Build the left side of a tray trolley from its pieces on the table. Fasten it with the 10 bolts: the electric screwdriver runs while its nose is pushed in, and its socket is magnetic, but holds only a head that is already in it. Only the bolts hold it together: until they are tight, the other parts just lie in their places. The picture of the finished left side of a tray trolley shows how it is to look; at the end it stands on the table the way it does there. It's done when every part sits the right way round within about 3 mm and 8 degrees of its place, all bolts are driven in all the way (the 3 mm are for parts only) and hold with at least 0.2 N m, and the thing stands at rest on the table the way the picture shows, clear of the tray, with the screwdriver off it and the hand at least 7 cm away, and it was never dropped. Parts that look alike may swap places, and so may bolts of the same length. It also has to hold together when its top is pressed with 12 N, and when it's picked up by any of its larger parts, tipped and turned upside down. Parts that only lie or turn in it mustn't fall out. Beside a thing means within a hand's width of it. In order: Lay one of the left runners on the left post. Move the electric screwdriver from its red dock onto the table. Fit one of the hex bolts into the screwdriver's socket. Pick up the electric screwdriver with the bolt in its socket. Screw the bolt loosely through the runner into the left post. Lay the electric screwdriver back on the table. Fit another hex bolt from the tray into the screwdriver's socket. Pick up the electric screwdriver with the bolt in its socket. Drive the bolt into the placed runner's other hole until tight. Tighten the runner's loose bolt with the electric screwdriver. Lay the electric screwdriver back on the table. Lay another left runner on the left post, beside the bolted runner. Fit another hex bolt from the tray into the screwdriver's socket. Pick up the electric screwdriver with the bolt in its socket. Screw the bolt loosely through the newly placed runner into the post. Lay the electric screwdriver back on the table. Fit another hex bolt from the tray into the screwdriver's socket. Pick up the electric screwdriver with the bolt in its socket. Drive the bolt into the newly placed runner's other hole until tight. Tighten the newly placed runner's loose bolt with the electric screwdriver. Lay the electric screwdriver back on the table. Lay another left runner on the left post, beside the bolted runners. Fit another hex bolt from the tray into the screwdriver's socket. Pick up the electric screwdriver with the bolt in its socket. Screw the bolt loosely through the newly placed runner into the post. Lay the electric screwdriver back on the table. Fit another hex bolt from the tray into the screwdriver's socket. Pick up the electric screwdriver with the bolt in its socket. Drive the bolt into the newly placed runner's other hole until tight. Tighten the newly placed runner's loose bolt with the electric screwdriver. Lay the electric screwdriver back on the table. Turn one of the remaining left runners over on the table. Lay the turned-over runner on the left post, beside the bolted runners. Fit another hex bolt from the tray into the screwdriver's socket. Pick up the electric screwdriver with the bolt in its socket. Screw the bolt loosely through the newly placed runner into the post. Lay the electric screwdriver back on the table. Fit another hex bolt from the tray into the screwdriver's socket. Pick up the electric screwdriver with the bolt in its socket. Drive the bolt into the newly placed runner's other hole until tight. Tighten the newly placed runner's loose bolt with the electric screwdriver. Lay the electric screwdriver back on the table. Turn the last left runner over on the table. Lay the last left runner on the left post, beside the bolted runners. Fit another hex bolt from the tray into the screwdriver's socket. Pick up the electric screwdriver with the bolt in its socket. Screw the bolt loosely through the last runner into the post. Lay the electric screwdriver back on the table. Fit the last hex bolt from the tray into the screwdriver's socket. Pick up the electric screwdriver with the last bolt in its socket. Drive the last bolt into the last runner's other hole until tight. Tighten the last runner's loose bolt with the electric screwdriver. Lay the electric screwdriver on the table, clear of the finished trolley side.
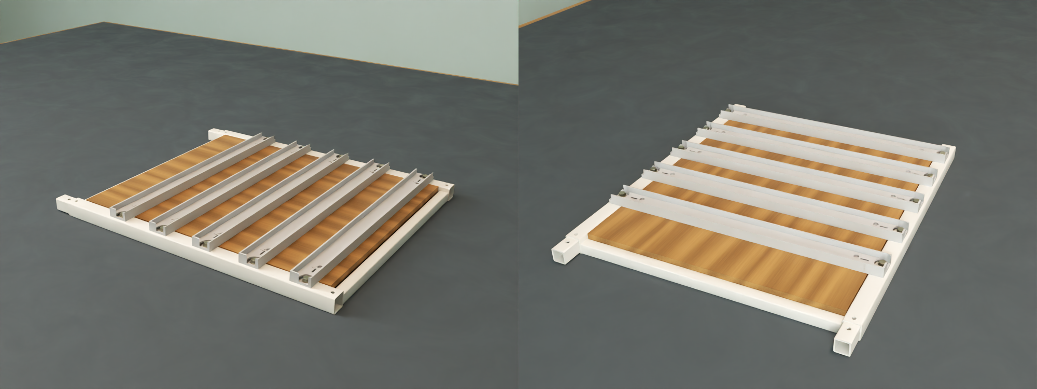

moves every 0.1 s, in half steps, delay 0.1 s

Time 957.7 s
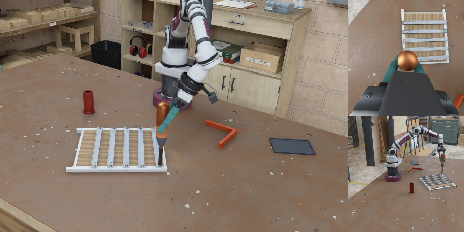C527 R497632489452588501501500600037

hold
hold
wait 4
R499500499
hold
R500500497
